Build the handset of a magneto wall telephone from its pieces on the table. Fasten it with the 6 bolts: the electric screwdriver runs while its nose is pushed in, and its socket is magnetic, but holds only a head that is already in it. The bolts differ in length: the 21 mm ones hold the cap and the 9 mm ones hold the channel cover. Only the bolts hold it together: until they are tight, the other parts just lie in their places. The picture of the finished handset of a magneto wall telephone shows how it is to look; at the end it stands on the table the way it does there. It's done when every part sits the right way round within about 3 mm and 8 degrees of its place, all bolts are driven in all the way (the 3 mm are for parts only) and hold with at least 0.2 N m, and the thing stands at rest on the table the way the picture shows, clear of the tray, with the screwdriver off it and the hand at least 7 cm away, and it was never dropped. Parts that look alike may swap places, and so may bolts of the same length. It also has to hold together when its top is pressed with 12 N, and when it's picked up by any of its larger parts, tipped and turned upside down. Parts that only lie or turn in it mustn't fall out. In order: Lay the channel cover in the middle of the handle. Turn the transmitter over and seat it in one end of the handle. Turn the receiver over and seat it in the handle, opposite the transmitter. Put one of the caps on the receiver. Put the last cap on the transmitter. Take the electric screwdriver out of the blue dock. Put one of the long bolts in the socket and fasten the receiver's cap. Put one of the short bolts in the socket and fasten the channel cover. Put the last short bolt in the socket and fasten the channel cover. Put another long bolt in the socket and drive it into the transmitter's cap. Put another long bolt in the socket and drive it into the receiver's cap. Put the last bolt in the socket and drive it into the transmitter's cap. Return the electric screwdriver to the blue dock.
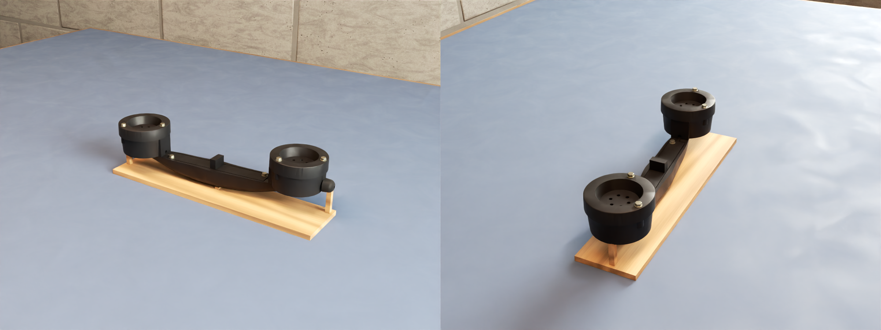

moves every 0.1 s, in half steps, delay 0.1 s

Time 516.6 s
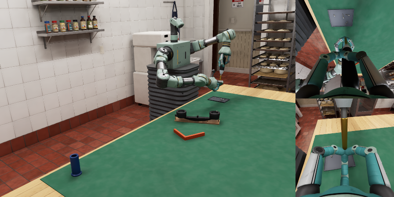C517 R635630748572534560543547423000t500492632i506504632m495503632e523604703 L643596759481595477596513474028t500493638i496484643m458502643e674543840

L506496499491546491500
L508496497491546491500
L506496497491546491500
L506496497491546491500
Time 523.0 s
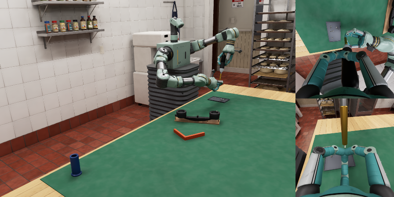C517 R634630748572534560543547423000t500494632i506503632m495503631e522604703 L646592753476596483485479403028t500493638i496484643m458502643e670541833

hold
hold
hold
hold
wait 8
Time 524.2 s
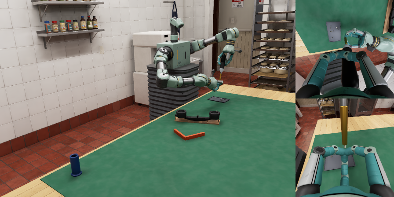C517 R634630748572534560543547423000t500494632i506503632m495503631e522604703 L646592753476596483485479403028t500493638i496484643m458502643e670541833

R493496497503504510500t500503498i495497497m505497497 L501488506500504498500
R483496482510512529500t500504497i494497496m506497496 L505470509501510496500
R471494464517520550500t500503498i495497497m505497497 L522460511503520490500
R459494451521528564500t500505497i494497496m506497496 L548466509506532485500
R452494444524534569500t500504497 L574486506508540483500
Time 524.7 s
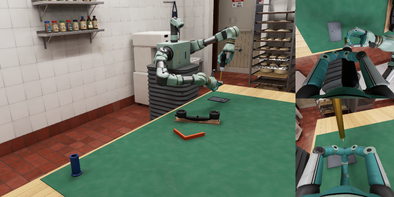C517 R632630746570541558532555423000t500494632i505503632m495503632e521599701 L647589754477596485480480404028t500493638i496484643m458502643e669539833

R450494445524540571500t500502499i498499498m502499498 L591504501508544483500
R450494447522544572500t500498500i502501500m498501500 L601518498510544482500
R448492451520548570500t500496501i503502501m497502501 L603526497510544482500
R445490455518550568500i504502501m496502501 L599526498510542484500
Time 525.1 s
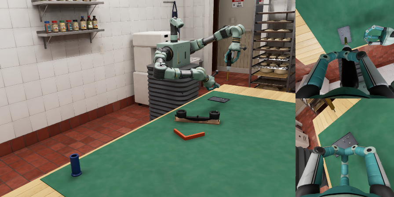C517 R624630736562559551490571430000t500493632i506503632m494503632e518587699 L661589754484599493456487411028t500493638i496484643m458502643e666536829

R443490456516554566500 L591524499508538487500
R443490456513556565500t500498500i502501500 L577520501508532489500
R445492455509560561500 L561516503507526491500
R445492455507562560500i501501500m499501500 L543510504505520493500
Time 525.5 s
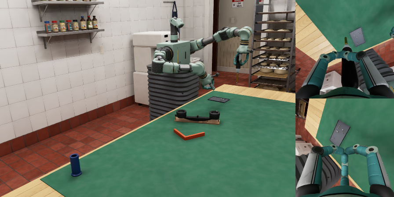C517 R614630727549576542444564447005t500489633i509505633m491505633e515577698 L678594753492600501437496423028t500493638i496484643m458502643e661539820

R447490455504564556500 L525504504
R447490455502566554500t500499500i501501500m499501500e508456501
R449492453499570551500 Le494510487
R447494453495572549500t500499500m499500500
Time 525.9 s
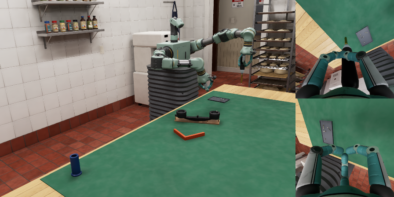C517 R605629719534589529412542476007t500488633i510506633m490506633e514570698 L684595753495600504430499428028t500493638i496484643m458502643e659541816

R445492453493572548500m499500500
R445492453490572544500t500499500i501501500
R445492453486574540500
R449490455483572537500t500499500m499501500
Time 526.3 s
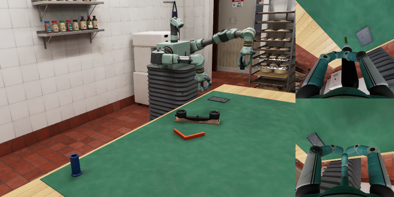C517 R595629710518597516402515515009t500487633i511506633m489506633e514564698 L684595753495600504430500428028t500493638i496484643m458502643e659541816

R452490462483568533500i501500500
R464492473485554524500
R478494485
R489496495495512507500
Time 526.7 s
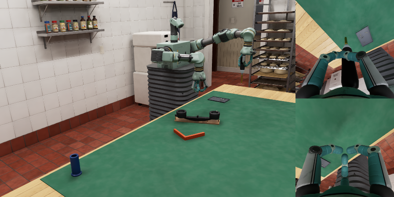C517 R587628703502600503414500552011t500486633i512507633m488507633e515560699 L684596753495600504430500428028t500493638i496484643m458502643e659541816

hold
hold
R501496504
hold
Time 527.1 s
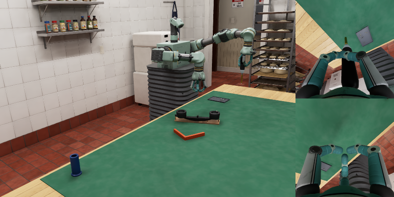C517 R585628702499600501417499556011t500486633i512507633m488507633e516559699 L684595753495600504430500428028t500493638i496484643m458502643e659541816

hold
hold
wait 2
B500498500
B500492500
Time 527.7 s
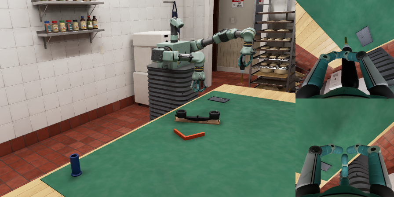C517 R585628702499600501417499556011t500486633i512507633m488507633e516559699 L684595753495600504430500428028t500493638i496484643m458502643e659541816

B500485500
L492496501502500500500 B500478500
B500471500
B500464500
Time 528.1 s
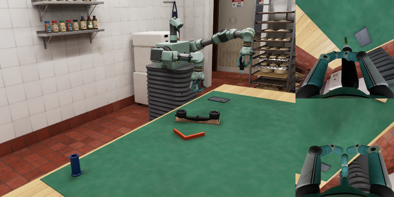C517 R583628698499600500417499556011t500486633i512507633m488507633e513559695 L681596750495600504430499428028t500493638i496484643m458502643e656541812

B500458501
L496496503 B500453501
B500448500
B500443500
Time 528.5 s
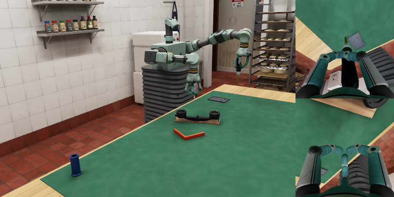C517 R572628686499600501417499556011t500486633i512507633m488507633e502559682 L670596737495600505430500428028t500493638i496484643m458502643e645541800

B500439500
B500435501
B501432500
B501430501
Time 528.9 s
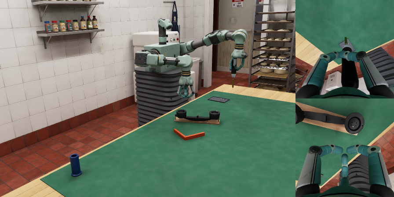C517 R557628667499600501417499556011t500486633i512507633m488507633e487559664 L655596718495600505430500428028t500493638i496484643m458502643e630542781

B500429500
B500429501
B500429500
B500429500
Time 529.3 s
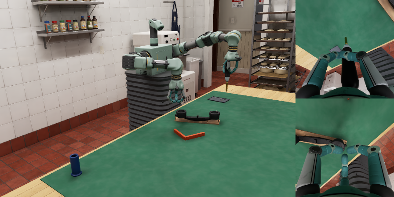C517 R539628645499600501417499556011t500486633i512507633m488507633e469559642 L637596696495600505430500428028t500493638i496484643m458502643e612542759

B500430500
B500433501
B500436501
B500440500
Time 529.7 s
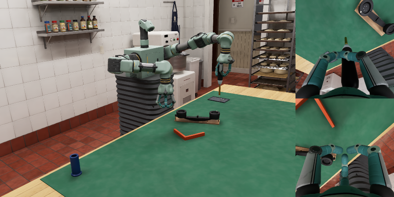C517 R521628623499600501417499556011t500486633i512507633m488507633e452559620 L619595675495600505431500428028t500493638i496484643m458502643e594542738

B501444500
B500449500
B500454501
B500460501
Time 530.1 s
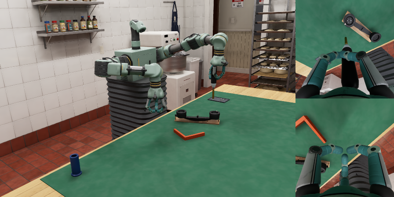C517 R507628605499600501417499556011t500486633i512507633m488507633e438559602 L605595657495600505431500428028t500493638i496484643m458502643e580542720

B500466500
B500472500
B500479500
B500486500
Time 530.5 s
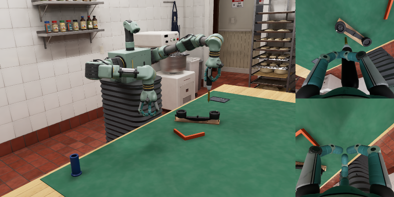C517 R498628594499600501417499556011t500486633i512507633m488507633e428559591 L596595646495600505431500428028t500493638i496484643m458502643e571541710

hold
hold
hold
hold
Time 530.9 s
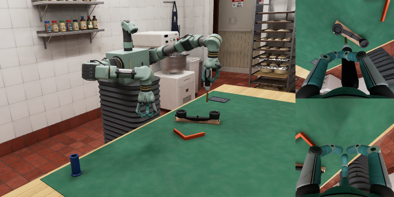C517 R495628592499600501417499556011t500486633i512507633m488507633e426559588 L593595643495600505431500428028t500493638i496484643m458502643e568541707

hold
hold
hold
hold
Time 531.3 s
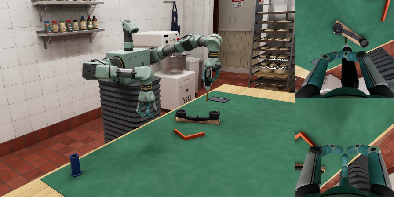C517 R495628592499600501417499556011t500486633i512507633m488507633e426559588 L593595644495600505431500428028t500493638i496484643m458502643e568542706

hold
hold
hold
hold
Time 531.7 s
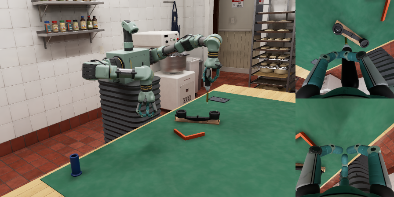C517 R496628592499600501417499556011t500486633i512507633m488507633e426559588 L594596644495600505431500428028t500493638i496484643m458502643e568542707

hold
hold
hold
hold
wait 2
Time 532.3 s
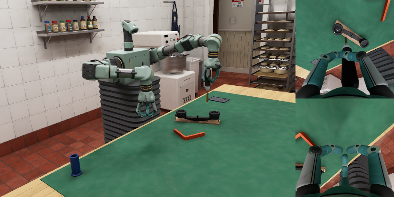C517 R496628592499600501417499556011t500486633i512507633m488507633e426559588 L593595644495600505431500428028t500493638i496484643m458502643e568542707

hold
hold
hold
L497512508
L499530510
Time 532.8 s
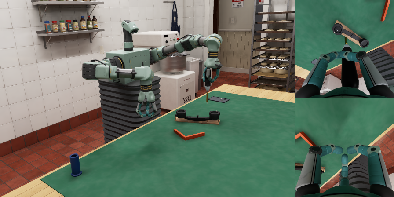C517 R496628592499600501417499556011t500486633i512507633m488507633e426559588 L593595644495600505431500428028t500493638i496484643m458502643e568542707

L500550512
L499556510
L499552508
L499542508500502500500
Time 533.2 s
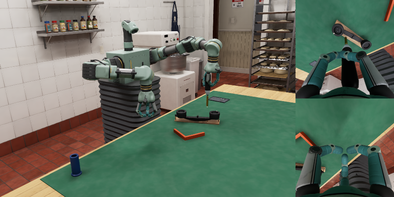C517 R496628592499600501417499556011t500486633i512507633m488507633e426559588 L594604645495600505431500428028t500493638i496484643m458502643e571545709

L499526508
hold
hold
L499496504
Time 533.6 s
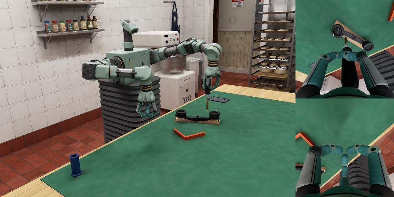C517 R495628592499600501417499556011t500486633i512507633m488507633e426559588 L594609645495600505430500429028t500493638i496484643m458502643e573548710

hold
hold
hold
hold
hold
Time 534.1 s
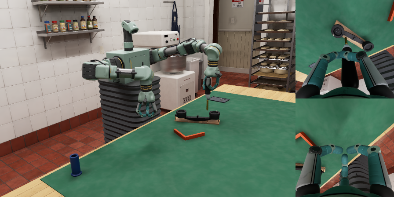C517 R495628592499600501417499556011t500486633i512507633m488507633e426559588 L594609645495600505430500429028t500493638i496484643m458502643e573548710

hold
hold
hold
hold
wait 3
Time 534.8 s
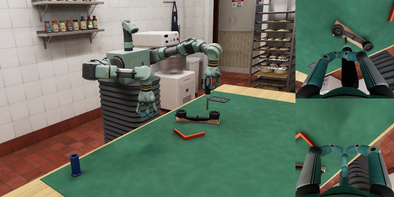C517 R496628592499600501417499556011t500486633i512507633m488507633e426559588 L594609645495600505430500429028t500493638i496484643m458502643e573548710

hold
hold
hold
hold
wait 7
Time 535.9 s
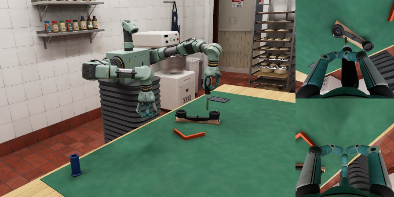C517 R496628592499600501417499556011t500486633i512507633m488507633e426559588 L594609645495600505430500429028t500493638i496484643m458502643e573548710

hold
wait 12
L501508506
L503524508
L503538508
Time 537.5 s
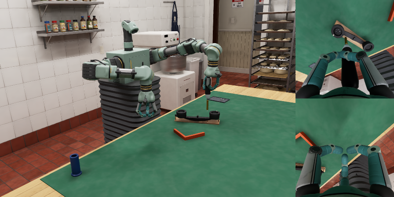C517 R495628592499600501417499556011t500486633i512507633m488507633e426559588 L594610645495600505430500429028t500493638i496484643m458502643e573548710

L501544508
L499540506
L497530507
L497518505
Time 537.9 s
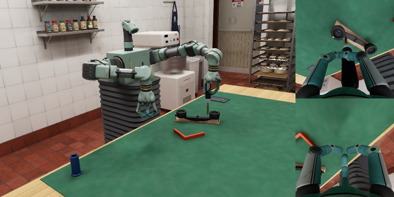C517 R496628592499600501417499556011t500486633i512507633m488507633e426559588 L595617645495600505430500428028t500493638i496484643m458502643e575552710

hold
hold
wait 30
L499498504
hold
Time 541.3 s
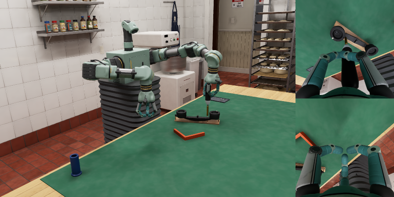C517 R496628592499600501417499556011t500486633i512507633m488507633e426559588 L595619645495600505430500428028t500493638i496484643m458502643e575554710

L499500504
L499500504
L498500502
L498500502
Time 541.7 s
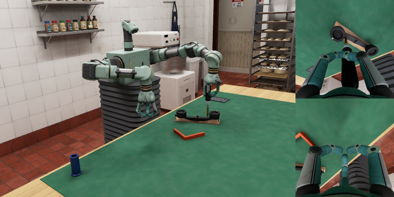C517 R496628592499600501417499556011t500486633i512507633m488507633e426559588 L595620645495600505430500428028t500493638i496484643m458502643e576554710

L496502503
L497502505
L497504507
L499502506
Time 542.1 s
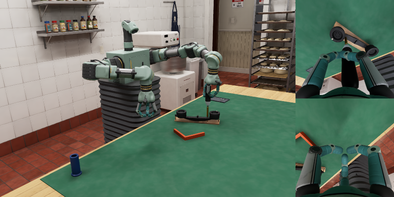C517 R495628592499600501417499556011t500486633i512507633m488507633e426559588 L595621645495600505430500428028t500493638i496484643m458502643e575555710

L499504506
L499502504
L499496504
hold
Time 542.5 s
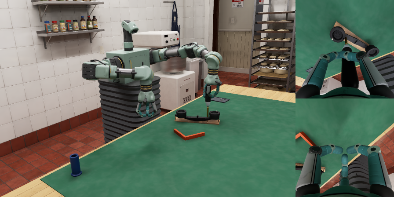C517 R495628592499600501417499556011t500486633i512507633m488507633e426559588 L595621645495600505430500428028t500493638i496484643m458502643e576555710

hold
hold
hold
hold
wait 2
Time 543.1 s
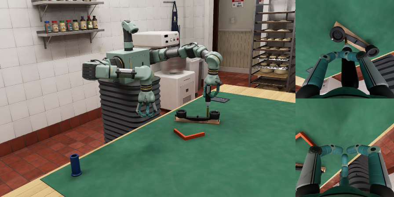C517 R495628592499600501417499555011t500486633i512507633m488507633e426559588 L595621645495600505430500428028t500493638i496484643m458502643e576555710

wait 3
L499498504
L499502504
L499506504
L497508505
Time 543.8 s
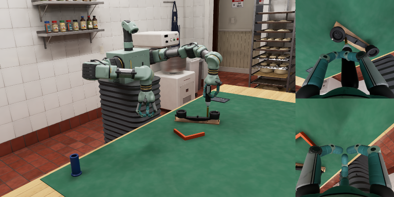C517 R495628592499600501417499556011t500486633i512507633m488507633e426559588 L595621645495600505430500428028t500493638i496484643m458502643e576555710

L499510504
hold
hold
L499506504
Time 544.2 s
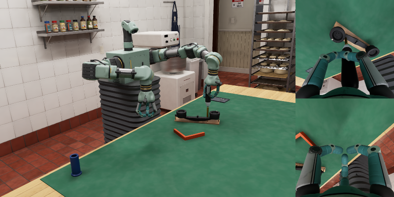C517 R495628592499600501417499556011t500486633i512507633m488507633e426559588 L595622645495600505430500428028t500493638i496484643m458502643e576556710

hold
L497508505
hold
L499508504
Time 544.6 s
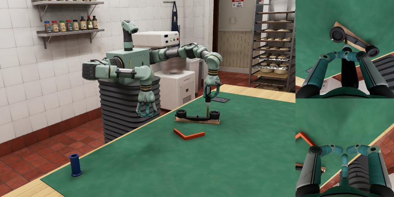C517 R495628592499600501417499556011t500486633i512507633m488507633e426559588 L595622645495600505430500428028t500493638i496484643m458502643e576556710

hold
hold
L499508504
hold
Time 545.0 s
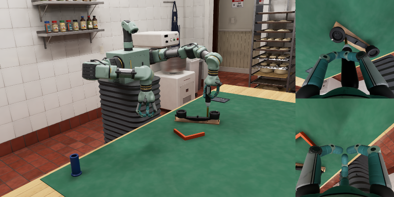C517 R495628592499600501417499556011t500486633i512507633m488507633e426559588 L595622645495600505430500428028t500492638i496484643m458502643e576556710

hold
hold
L499508504
hold
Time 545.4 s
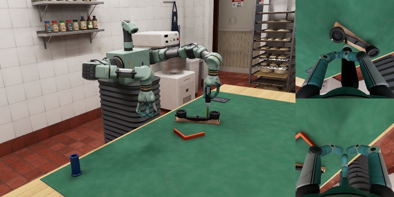C517 R495628592499600501417499556011t500486633i512507633m488507633e426559588 L595623645495600505430500428028t500492638i496484643m458502643e576556710

hold
hold
hold
L499508504
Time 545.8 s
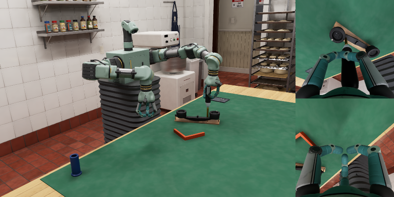C517 R495628592499600501417499556011t500486633i512507633m488507633e426559588 L595623645495600505430500428028t500492638i496484643m458502643e576556709

hold
hold
hold
hold
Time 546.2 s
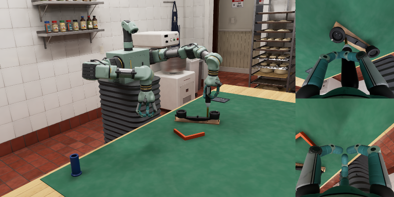C517 R495628592499600501417499556011t500486633i512507633m488507633e426559588 L595623645495600505430500428028t500492638i496484643m458502643e576556709

L497508505
hold
hold
hold
